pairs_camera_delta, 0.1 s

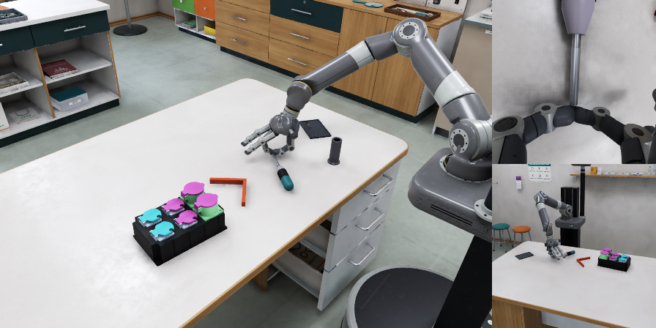R 102 -41 1629, -35 81 47, -91 -18 -37, 0, tips 0 -10 157, 30 112 167, 0 7 159, -30 113 166. Base. Camera 915, 1 -82 -57

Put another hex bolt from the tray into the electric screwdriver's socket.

position x=+0 y=-1 z=+1 thumb thumb_x=+0 thumb_y=+1 thumb_z=-1 index index_x=+0 index_y=+0 index_z=+0 middle middle_x=+0 middle_y=-2 middle_z=-2 | base forward=+0 left=+0 turn_left=+0.0
